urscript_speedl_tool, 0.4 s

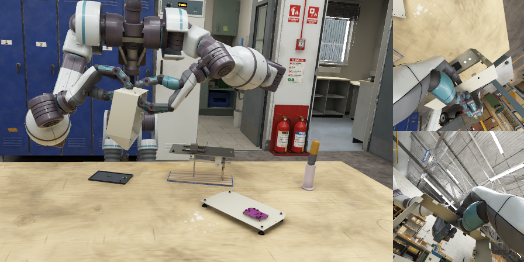R -201 141 1051, 99 14 -9, 15 -99 9, 0, tips 22 50 152, 30 65 154, 6 67 153. L -157 149 1046, -100 -4 -3, 3 -100 7, 21, tips 22 -36 153, 29 -78 155, 6 -78 155. Base. Camera 532, 2 24 97, 100 -6 0

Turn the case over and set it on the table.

speedl(in_tool([0.000, 0.000, 0.000, 0.00, 0.00, 0.00]), a=5) # right
rq_move(255) # right
set_thumb([0.000, 0.000, 0.000]) # right
set_index([0.000, 0.000, 0.000]) # right
set_middle([0.000, 0.000, 0.000]) # right
speedl(in_tool([0.000, 0.000, 0.000, 0.00, 0.00, 0.00]), a=5) # left
rq_move(242) # left
set_thumb([-0.001, -0.015, 0.000]) # left
set_index([0.000, 0.018, 0.000]) # left
set_middle([0.000, 0.016, 0.000]) # left
set_base([0.000, 0.000, 0.000])
